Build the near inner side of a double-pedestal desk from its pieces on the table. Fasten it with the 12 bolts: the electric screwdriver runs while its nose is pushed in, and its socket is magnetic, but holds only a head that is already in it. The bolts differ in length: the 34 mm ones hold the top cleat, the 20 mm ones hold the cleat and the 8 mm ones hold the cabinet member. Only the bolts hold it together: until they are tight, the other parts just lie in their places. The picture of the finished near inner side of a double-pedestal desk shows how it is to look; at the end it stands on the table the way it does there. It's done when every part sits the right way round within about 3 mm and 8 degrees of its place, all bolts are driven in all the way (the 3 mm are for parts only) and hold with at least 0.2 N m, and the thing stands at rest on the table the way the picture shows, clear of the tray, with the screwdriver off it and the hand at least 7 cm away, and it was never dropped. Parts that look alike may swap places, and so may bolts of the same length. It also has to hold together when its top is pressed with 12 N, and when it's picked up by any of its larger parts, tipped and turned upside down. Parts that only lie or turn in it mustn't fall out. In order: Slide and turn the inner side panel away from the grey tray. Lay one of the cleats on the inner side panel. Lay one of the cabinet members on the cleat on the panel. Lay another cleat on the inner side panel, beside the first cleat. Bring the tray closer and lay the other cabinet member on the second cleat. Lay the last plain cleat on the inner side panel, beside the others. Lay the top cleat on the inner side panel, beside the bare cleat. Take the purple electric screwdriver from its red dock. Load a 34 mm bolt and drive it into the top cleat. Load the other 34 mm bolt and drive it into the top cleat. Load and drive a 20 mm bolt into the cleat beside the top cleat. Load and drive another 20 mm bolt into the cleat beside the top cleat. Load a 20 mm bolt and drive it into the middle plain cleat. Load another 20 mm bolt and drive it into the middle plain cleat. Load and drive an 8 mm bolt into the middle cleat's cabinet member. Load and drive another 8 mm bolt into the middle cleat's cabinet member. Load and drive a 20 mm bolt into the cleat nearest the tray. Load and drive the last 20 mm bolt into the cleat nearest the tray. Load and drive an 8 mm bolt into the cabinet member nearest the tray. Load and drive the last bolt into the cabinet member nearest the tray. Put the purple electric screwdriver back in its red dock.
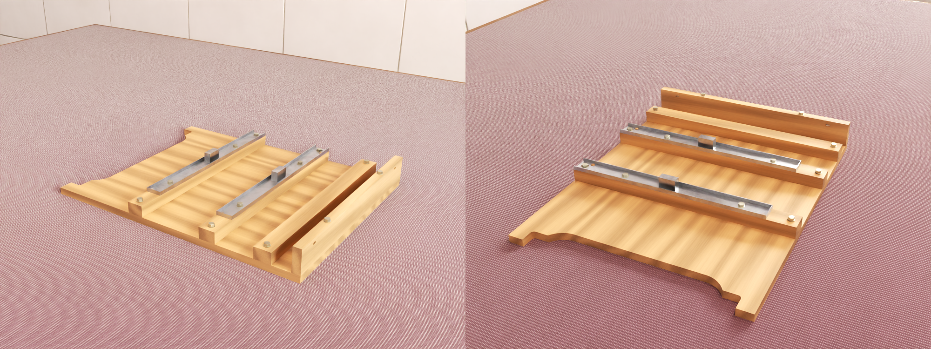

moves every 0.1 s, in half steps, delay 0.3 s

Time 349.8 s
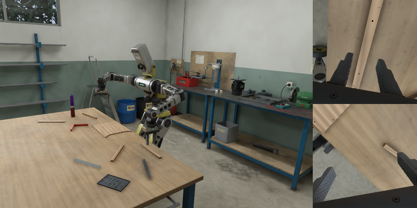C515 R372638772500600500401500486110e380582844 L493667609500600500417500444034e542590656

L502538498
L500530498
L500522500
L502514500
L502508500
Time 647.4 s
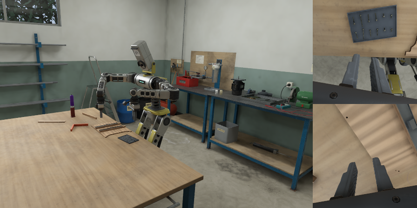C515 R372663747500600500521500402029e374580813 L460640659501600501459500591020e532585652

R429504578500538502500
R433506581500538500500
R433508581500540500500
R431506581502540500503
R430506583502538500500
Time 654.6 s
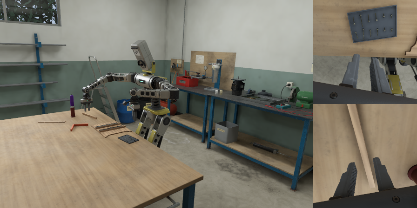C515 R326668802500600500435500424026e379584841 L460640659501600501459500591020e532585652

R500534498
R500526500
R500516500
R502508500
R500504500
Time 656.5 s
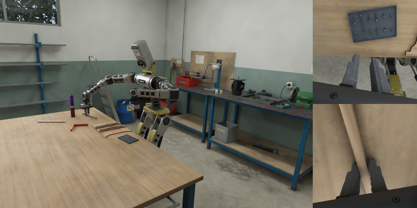C515 R326680802500600500435500424012e378590837 L460640659501600501459500591020e532585652

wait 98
L500500500500500500504
R500494500 L497498503502500500500
R500488502 L492496506503500503500
R500474502 L484492515505498505500
R502464502 L478490524509496506503
R505452495498502500500 L470484532512496509500
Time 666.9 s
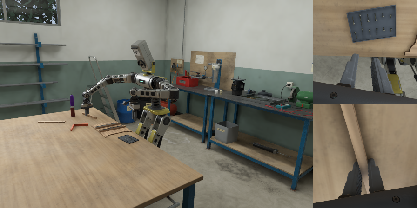C515 R326679802500600500435500424012e378589837 L459639660500600502459498591024e531585652

R510446490497508497500 L463480539516496510504
R523442479495514495500e506468520 L457478544520496513500
R538446466494522492500 L455478543520494513505
R556454451492530490500 L455478545520494513500
R569462440489538487500 L455478545520494513504
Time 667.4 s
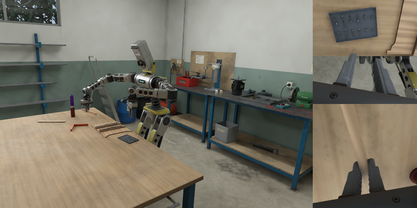C515 R328666800501600498431500428012e379583842 L451635669491599514456484588031e527585651

R577470431487542485500 L455476545520496513500
R577478429487546483500 L457474548520496513500
R578480427488546481500 L456472550522494511500
R578476427488546479500e499490496 L454474549522494511504
R577474429491546477500 L455476547520496513500
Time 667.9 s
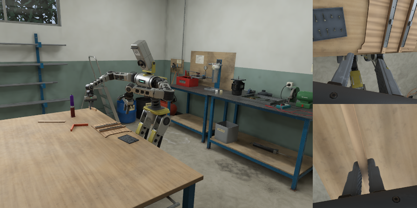C515 R346657784510599487410503456012e381579846 L439629681479593531455463581040e520587650

R579474430491544477500 L455476547520496513500
R581474430491544475500 L455476547522496511500
R582472428492544474500e495492485 L453476545522494511500
R582472428494544472500 L457478544520494511500e471510500
R579472430496542472500 L462482543516496510504
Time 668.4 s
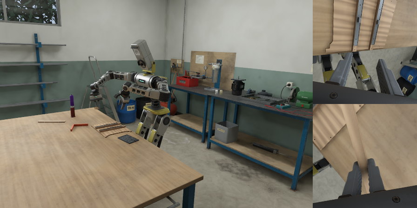C515 R367650765520594472402520495012e380578845 L427622694469583547457444570044e513589650

R579470430496542470500 L467486540514498509500
R579472430497542469500 L472496535513498507497
R579472430497540467500e488490462 L478504526
R577470429497538467500 L483512521504500501500
R577472429499538467500 L487520520502500500500
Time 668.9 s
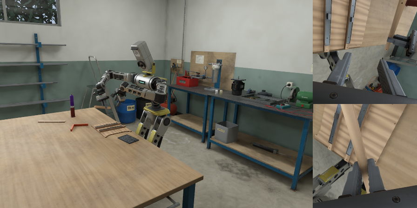C515 R389643746530586459416545531012e378576838 L417618705461572557459431559048e505592650

R577476433499536467500 L488522518
R567478439499530469500e494486452 L490518516
R554482451500524473500 L493514513
R539486464500518482500 L494510509
R526490477501512488500 L495506505
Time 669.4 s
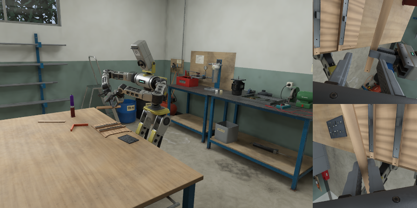C515 R409636728539575446447566553012e375572825 L413622710460571558459429558045e501594651

R515498489499506494500 L497506503
hold
R500500500500500500500
hold
hold
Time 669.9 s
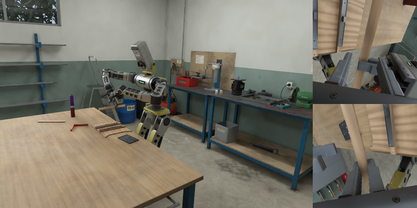C515 R415634722541571443459570558012e375571819 L412624711460571558460429558045e500595652

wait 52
L500502502500500500497
L495506505
L492512510500500500492
L486520517502498500493
L485524521502498500496
L483526523
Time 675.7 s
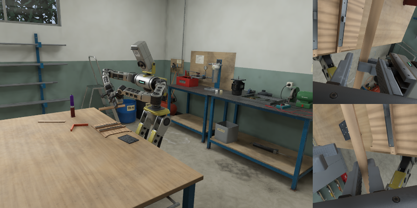C515 R415634722541571443459570558012e375571819 L411625712460571558460429558035e499596652

L485522519
L489518514
L494512509
L497506505
L497502503
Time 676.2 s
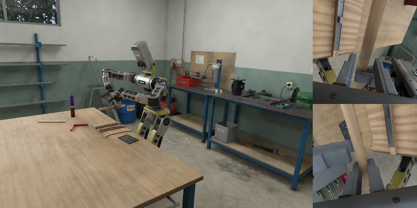C515 R415634722541571443459570558012e375571819 L408631717460570559459429557031e494598653

hold
hold
hold
hold
hold
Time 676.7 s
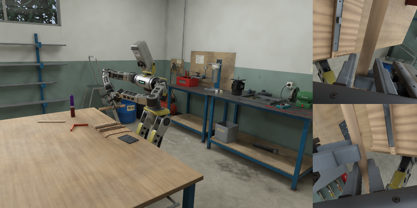C515 R415634722541571443459570558012e375571819 L407632718460570559459429557031e493599654

hold
hold
L500500500500500500492
hold
L500500500500500500492
hold
L500500500500500500492
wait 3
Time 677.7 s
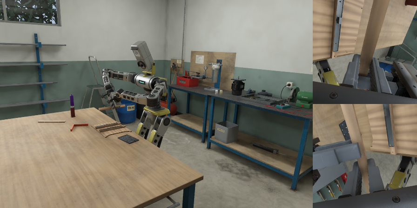C515 R415634722541571443459570558012e375571819 L407632718460570559459429557018e493599654

hold
hold
hold
hold
hold
hold
R500500500500500500516
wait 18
R497496503
R494490509
R488482518
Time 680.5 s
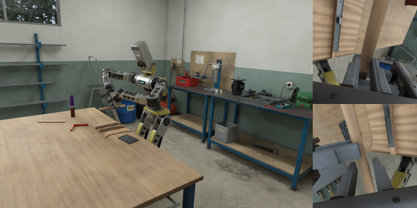C515 R415634722541571443459570558028e375571819 L407632718460570559459429557018e493599654

R484476527502500500500
R474476541505500503500 L500502502
R465478554509500506500 L497504503498500500500
R456490566514500511500 L492514508493500494500
R453500573519500515500 L484524515486500489500
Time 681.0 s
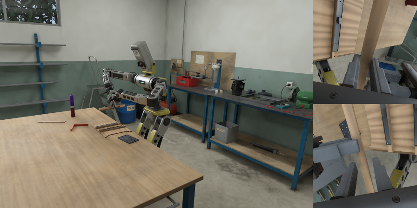C515 R411629728540572444459569560028e376570827 L407633718460570559459429557018e493599654

R445514582525500516500 L476540523477500485500
R439524589529500519500 L469552530470500479500
R434528594530500521500e517492543 L461564536463498473500
R433528596530500521500 L458572542457498472500
R434528594530500521500 L456576541455500471500
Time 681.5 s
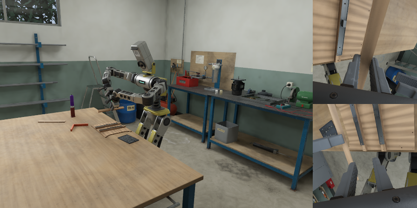C515 R398630748529586458451551571028e381568842 L402641723469583547452444567018e479598659

R436530592532500522500 L455576537458500470500
R435524588530500521500 L460566530463500475500
R438520586528500521500 L472560526469500481500
R446516576525500518500 L482554518480500487500
R455514562521500515500 L487546511488500491500
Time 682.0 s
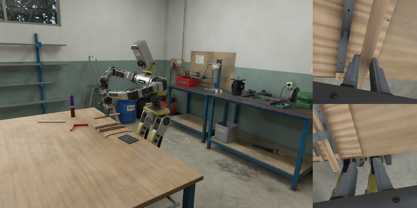C515 R382636771514597481444523580028e384568851 L391658733491599515442483580018e455595678

R466510544516500510500 L493538505
R479508528511500507500 L498528502
R491506514 L498518498500500500500
R497502505 L498512500
R500500502502500500500
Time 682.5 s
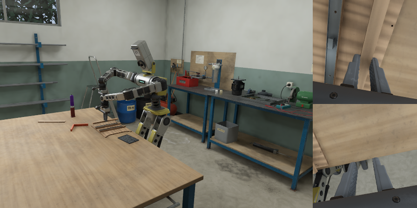C515 R370640788501600500443501582028e388570856 L387671736501600501442500581018e445599697

hold
hold
hold
hold
hold
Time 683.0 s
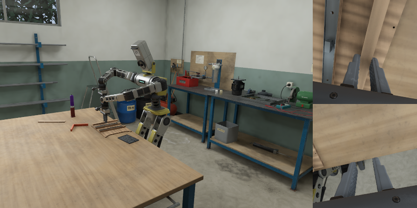C515 R370640788500600501443499582028e387570856 L387673736501600501442500581018e445600698

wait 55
L500504500
L500508500
L502512502
L502512502
L500510500
L500508500
hold
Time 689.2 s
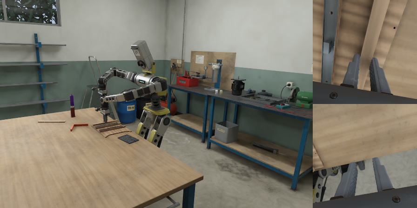C515 R370640788500600501443499582028e387570856 L387674736501600501442500581018e445601698

L500504500
hold
hold
L502502500500500500500
L502504500
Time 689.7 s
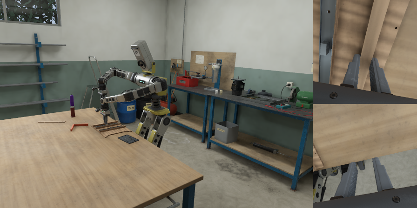C515 R370640788500600501443499582028e387570856 L387676736501600500442500581018e445602699

L502508500
L500510500
L500510500
L500512500
L500516500
L500518500
L500500500
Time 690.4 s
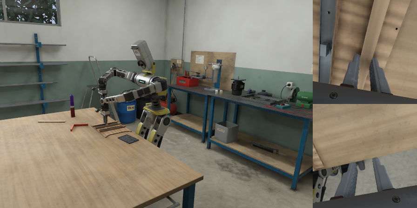C515 R370640788500600501443499582028e387570856 L387677736501600500442500581018e445602699

hold
hold
hold
hold
hold
hold
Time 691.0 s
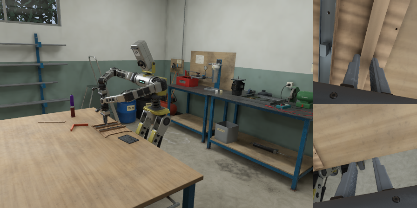C515 R370640788500600501443499582028e387570856 L387677736501600500442500581018e445602699

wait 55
L500500500500500500515
L500500500500500500509
hold
hold
hold
hold
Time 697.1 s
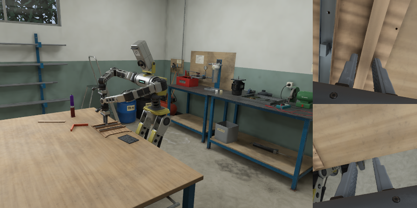C515 R370640788500600501443499582028e387570856 L387677736501600500442500581027e445602699

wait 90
L500494500
L500486500
L500476500
L500466498
L508456490
L517450479
L531454464
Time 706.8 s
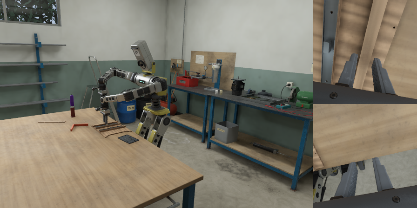C515 R370640788500600501443499582028e387570856 L387672736501600500442500581027e445600697

L543462452
L555472439
L565480429
L571484422
L573486420
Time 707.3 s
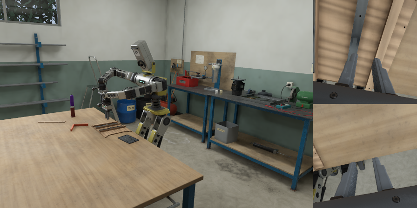C515 R370640788500600501443499582028e387570856 L396661725500600500442500581027e452593682

L573486420
L573486420498500500500
L573486420
L571486422
L569484421
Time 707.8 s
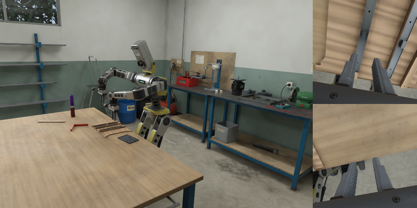C515 R370640788500600501443499582028e387570856 L415657704500600500442500581027e472589662

L569484419
L569484421e594480472
Re500500500 L568484425
L560486435
L550490443
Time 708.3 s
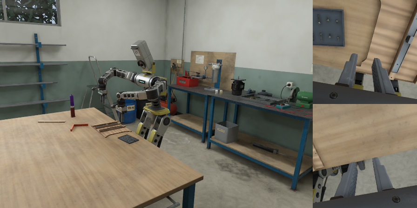C515 R370640788500600501443499582028e388571857 L434652683500600500442500581027e497585651

L538498457
L525496473
L513496487
L505498495
hold
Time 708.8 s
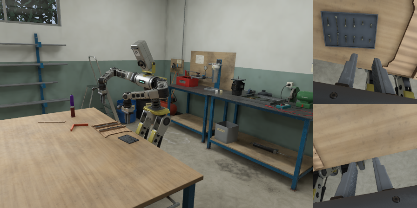C515 R370640788500600501443499582028e387570856 L446650670500600500442500581027e514582649

hold
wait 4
B500500502
R499500494500498500500 L505500497 B500500510
R498500481500496500500 L516500491500496500500 B500500523
R498500463500492500500 L532500487500492500500 B500500537
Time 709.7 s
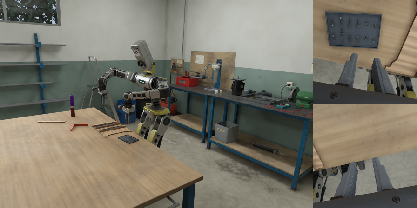C515 R370640788500600501443499582028e387570856 L447650669500600500441500581027e515582649

R500500453500488500500 L544500485500488500500 B500500550
R503500451500488500500 L546500488500488500500 B500500561
R504498454500490500500 L543500491500488500500 B500500568
R506498462500492500500 L536502496500492500500 B500500573
R506500475500494500500 L525502497500494500500 B500500574
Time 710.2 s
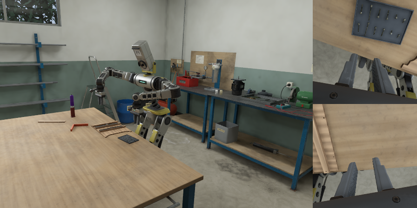C515 R370641765500600501428499569028e377568839 L468650663500600500427501569027e534582654

R503500486 L514500501 B500500572
R500500498 L502500500 B500500567
R496500509 L492500500500502500500 B500500560
R492500519500504500500 L480500498500504500500 B500500550
R486500528500508500500 L470498495500508500500 B500500537
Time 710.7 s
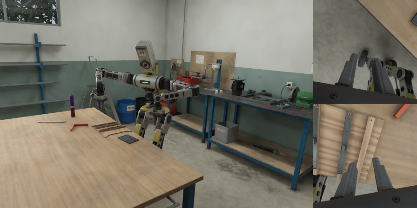C515 R381640724500600501409499541028e364567791 L509650662500600500408500540027e578582678

R480500536498510500500 L461498493500510498500 B500500523
R476500544498512500500 L453500491500512498500
R475502546500512500500 L451500489500512500500
R480502536502510500500 L461500491500510500500
R489500522 L478500497
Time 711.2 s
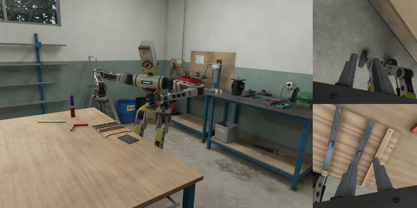C515 R384640719500600501407500536028e361569786 L514650663501600500406501535027e582582683

R498500510500502500500 L492500498
L498500500
hold
R498500500
hold
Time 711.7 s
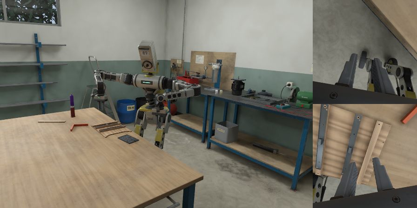C515 R381640725500600501409499541028e361571793 L508650662501600500408501539027e577583680

hold
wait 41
R496500501
R487502503500504502500
R474506506499508504503
R457512511499512506500
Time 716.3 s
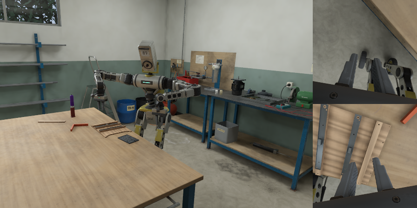C515 R380640725500600501409499541028e361571793 L508650662501600500408501539027e577583680

R439516515498518508504
R424520520497524512500
R413524523497528514504
R406526526496528516500
R404524526495528515504
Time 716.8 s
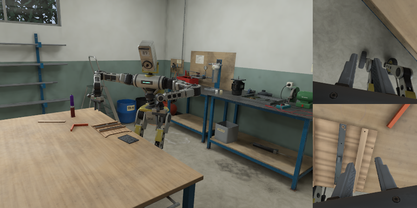C515 R367644728494600500416495553035e361574798 L508650662501600500408501539027e577583680

R401522523495530515500
R399522522495530515504
R397522520493530515500
R397524522490528516503
R398524524490528516500
